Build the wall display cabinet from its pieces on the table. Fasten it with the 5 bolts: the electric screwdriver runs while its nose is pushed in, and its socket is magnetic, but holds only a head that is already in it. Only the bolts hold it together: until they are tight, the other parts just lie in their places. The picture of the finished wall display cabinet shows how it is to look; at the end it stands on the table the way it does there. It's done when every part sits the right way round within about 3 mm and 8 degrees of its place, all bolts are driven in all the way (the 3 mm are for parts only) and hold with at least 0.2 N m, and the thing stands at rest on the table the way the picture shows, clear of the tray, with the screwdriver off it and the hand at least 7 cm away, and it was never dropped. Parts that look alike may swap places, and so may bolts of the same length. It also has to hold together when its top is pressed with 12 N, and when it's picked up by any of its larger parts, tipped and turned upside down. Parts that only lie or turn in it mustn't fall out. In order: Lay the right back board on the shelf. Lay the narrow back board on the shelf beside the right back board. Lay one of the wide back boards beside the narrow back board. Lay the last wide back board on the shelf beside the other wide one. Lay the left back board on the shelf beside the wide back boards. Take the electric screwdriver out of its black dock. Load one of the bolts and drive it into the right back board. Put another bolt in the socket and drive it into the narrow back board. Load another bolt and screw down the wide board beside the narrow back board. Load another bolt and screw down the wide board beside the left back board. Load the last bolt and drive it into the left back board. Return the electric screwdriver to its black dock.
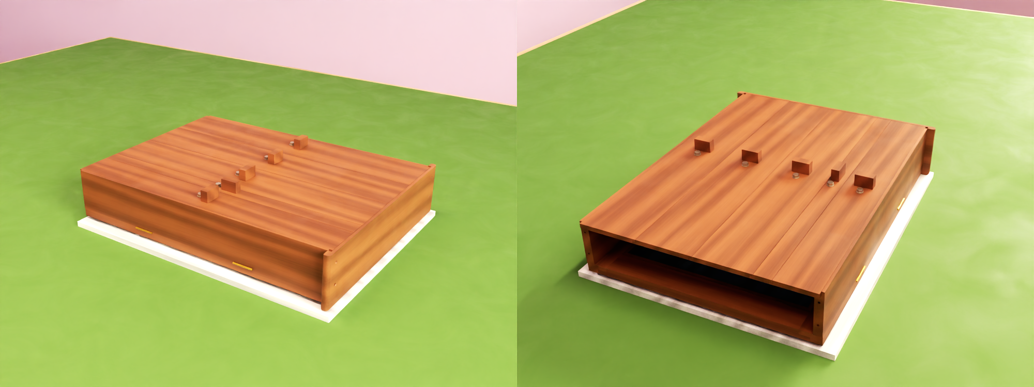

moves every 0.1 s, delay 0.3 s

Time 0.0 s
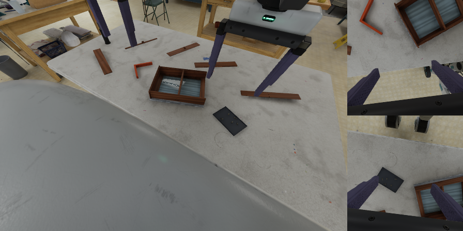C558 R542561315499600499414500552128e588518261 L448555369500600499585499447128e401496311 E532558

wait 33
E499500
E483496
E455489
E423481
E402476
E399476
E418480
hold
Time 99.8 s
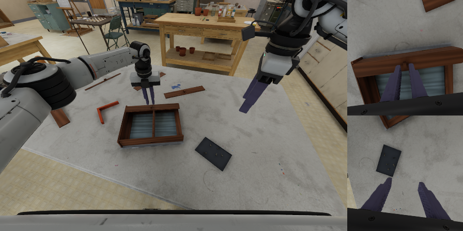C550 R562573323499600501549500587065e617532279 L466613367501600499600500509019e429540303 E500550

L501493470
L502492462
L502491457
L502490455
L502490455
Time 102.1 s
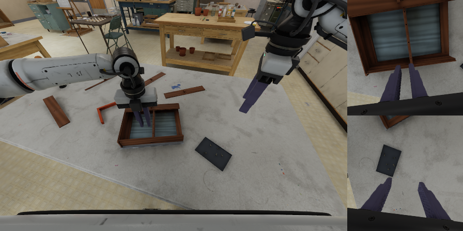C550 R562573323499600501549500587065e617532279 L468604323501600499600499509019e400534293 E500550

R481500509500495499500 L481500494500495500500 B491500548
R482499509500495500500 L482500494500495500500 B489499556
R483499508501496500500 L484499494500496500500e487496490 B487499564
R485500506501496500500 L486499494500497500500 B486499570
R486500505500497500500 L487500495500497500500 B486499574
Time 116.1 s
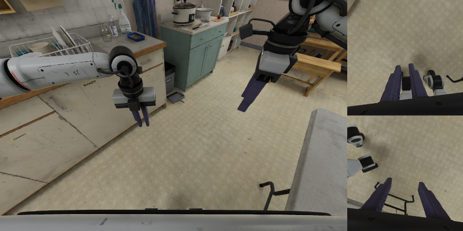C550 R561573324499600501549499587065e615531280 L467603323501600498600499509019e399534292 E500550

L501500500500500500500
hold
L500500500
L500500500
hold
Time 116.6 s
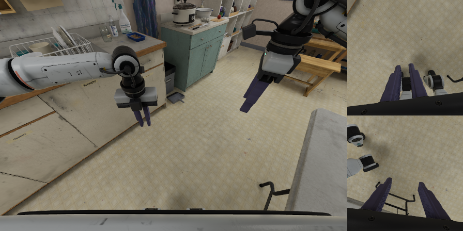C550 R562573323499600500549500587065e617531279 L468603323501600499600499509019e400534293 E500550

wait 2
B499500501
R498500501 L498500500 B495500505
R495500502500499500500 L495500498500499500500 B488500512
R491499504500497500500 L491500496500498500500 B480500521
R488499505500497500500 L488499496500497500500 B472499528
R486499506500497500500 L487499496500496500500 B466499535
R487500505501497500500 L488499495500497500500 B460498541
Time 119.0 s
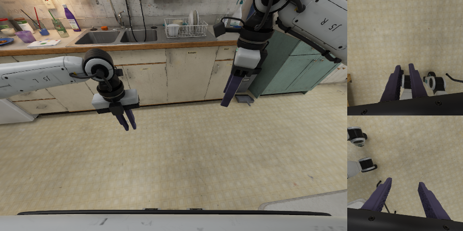C550 R547573330499600500538500593065e607530290 L454603319501600499598499521019e390534291 E500550

R508500498500501500500 L507500503500502500500 B445497556
R510501497500502500500 L509500504 B450497551
R510501497500503501500 L510500503500502500500 B456498545
R511500496500503501500 L510500503500503500500 B462499539
R512500496500503500500 L511501504500503500500 B469499532
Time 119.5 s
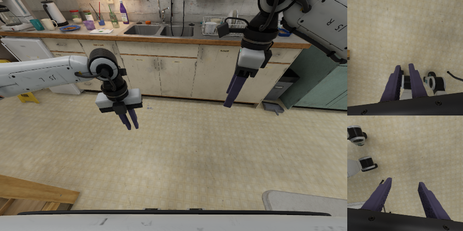C550 R550573329499600500539500592065e608530289 L456603320501600499598499519019e391534291 E500550

R512501495 L511501505500503500500 B476500525
R513501495500503500500 L512500505500503500500 B482500518
R513501495499503500500 L513500505500503500500 B489500511
R514501494499503500500 L513500504500503500500
R514501494500503500500 L513501504500503500500 B495500497
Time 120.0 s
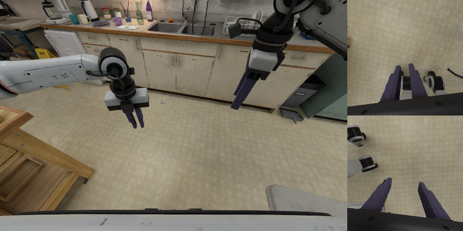C550 R556573327499600501544500590065e612531285 L462603322501600499599499514019e395535291 E500550

R512501494500503500500 L512501504499503500500 B488500493
R510499492500503500500 L510499501500503500500 B480500489
R508498493500502500500 L508498500501502500500 B472501485
R507499496500502500500 L507500502501502500500 B465501481
R506500496500502500500 L507500502500502500500 B458501478
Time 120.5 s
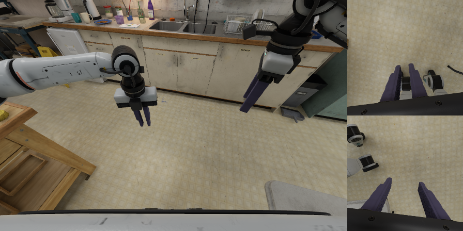C550 R563573323499600501549500587065e616532280 L469603323501600498600499508019e400535294 E500550

R507499495 L508499501 B452501475
R507499495500501500500 L507499500500501500500 B447501472
R506499496500502500500 L506500500501502500500 B442501469
R506500497 L506500501 B438502467
R505500497500501500500 L505500501500501500500 B434502465
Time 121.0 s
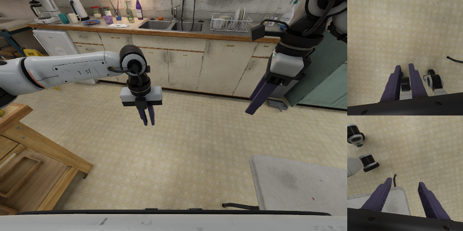C550 R567573321499600500552500585065e619532280 L473603324501600498600499505019e403535297 E500550

R503500497500501500500 L504499501500501500500 B432502463
R503500497 L503500500 B430503462
R503500498500501500500 L502500500 B429503462
L501500500 B429503462
B430502462
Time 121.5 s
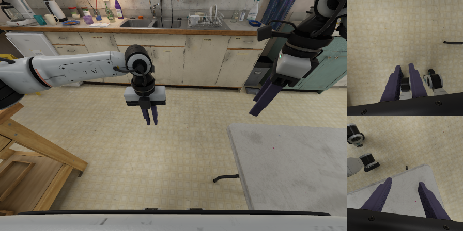C550 R569573319499600500554500584065e620533279 L476603325501600498600499503019e406535299 E500550

B432502462
B434502464
R498500501 L498500500 B437502466
R496500502500499500500 L496500500 B440502468
R496500503 L495500500 B445502470
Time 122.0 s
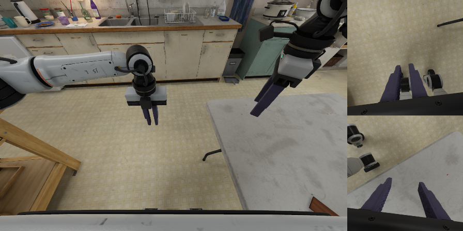C550 R570573319499600501555500584065e621533278 L476603325501600499600499503019e406535299 E500550

R496500503500499499500 L495500500500499500500 B451501473
R495500504500499499500 L495501500 B457501477
R494500505500498500500 L494501500500498500500 B463501481
R493500504 L493501499 B470500484
R493500504500499500500 L493500499500498500500e494496497 B477500487
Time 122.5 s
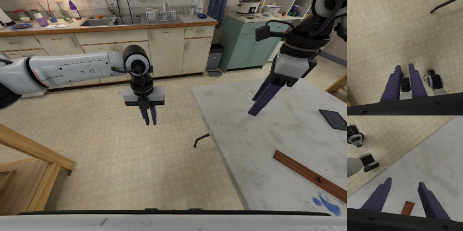C550 R568573320499600501554500584065e620533278 L474603325501600499600499503019e405535298 E500550

R494501505499498500500 L494500499 B484500491
R493501505499498500500 L493501499499498500500 B492500496
R493501504500498500500 L492502499
R494501505 L494501499500499500500
R496500503500499500500 L496500499500499500500
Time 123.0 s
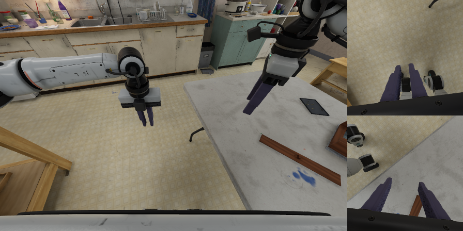C550 R565574322499600500551500586065e618533278 L471604324501600499600499506019e403535295 E500550

R498499501 L498499499
hold
R500500500
hold
hold
hold
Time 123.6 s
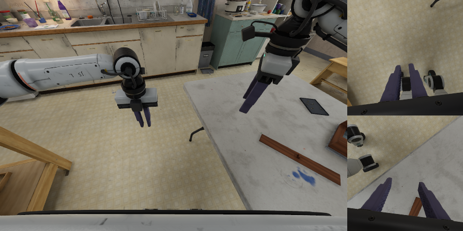C550 R562574323499600500549500587065e616532279 L468604323501600499600499508019e401535293 E500550

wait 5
R501500499 L501500500 B502500495
R505500497500501500500 L505500501500501500500 B505500487
R510500495500503500500 L510500503500503500500 B509500477
R514501493500504500500 L514500504500504500500 B512500468
R514501491500504500500 L515500504500504500500 B515499460
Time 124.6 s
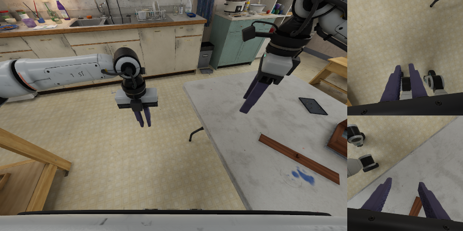C550 R563573323499600501549500587065e617533279 L469604324501600499600499508019e401535293 E500550

R514500491500504500500 L515500503500504500500 B518499452
R514500491500503500500 L515500503500504500500 B521499445
R513500492499503500500 L514500503500503500500 B523499438
R511500492499503500500 L512500502500503500500 B525498432
R510500492500503500500 L511500502500503500500 B527498427
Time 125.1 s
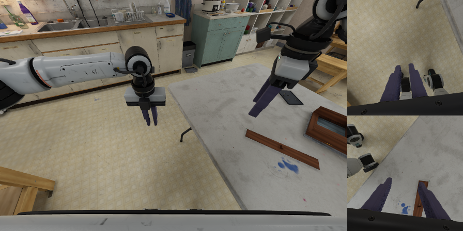C550 R570574319499600501555499583065e620533275 L476604325501600498600499501019e405535293 E500550

R509500493500503500500 L510500502501502500500 B529498424
R507500495 L507500501501502500500 B530498421
R504500496500501500500 L505500501 B530498420
R503500497500501500500 L504500501500501500500 B530498419
R502500498 B530498420
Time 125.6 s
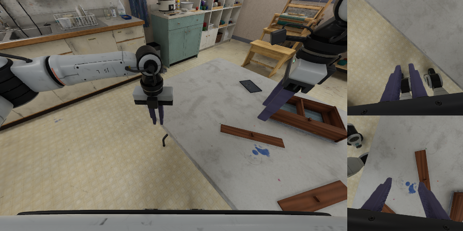C550 R575573315499600501560500580065e624533269 L482604326500600498600500496019e410535295 E500550

R501500500 B529498422
R499500501 L499500500 B528498425
R497500502 L497500499500499500500 B527498428
R496500504500499500500 L495500499 B525498433
R494500505500498500500 L493500499500498500500 B523499439
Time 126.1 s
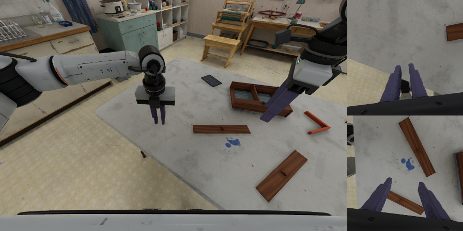C550 R576573314499600501561500580065e625534267 L483604327500600498600500495019e412535295 E500550

R492500506500497500500 L491500498501497500500 B520499446
R490500507500497500500 L489500498501497500500 B517499454
R489500508500497500500 L488500498500497500500 B514499462
R488500508500497500500 L487499497500497500500 B511500470
R486500509500496500500 L485500497500496499500 B508500479
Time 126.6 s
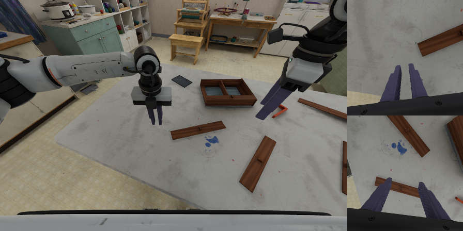C550 R573574316499600501558500582065e624534270 L480604326500600499600500498019e410535296 E500550

R485499509500496500500 L484500497500496499500 B505500489
R485499509500496500500 L484500496500496500500
R486500508500496500500 L486500496500496500500
R490500506 L490500497
R495500503501499500500 L495500498
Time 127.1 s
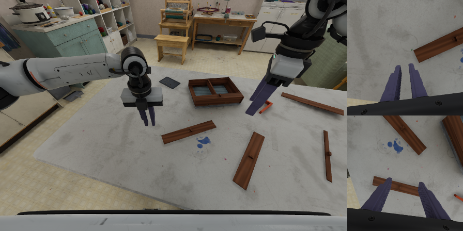C550 R566574321499600500552501585065e620533275 L472604324501600499600499505019e404535295 E500550

hold
R499500500 L500500500500499501500
hold
hold
hold
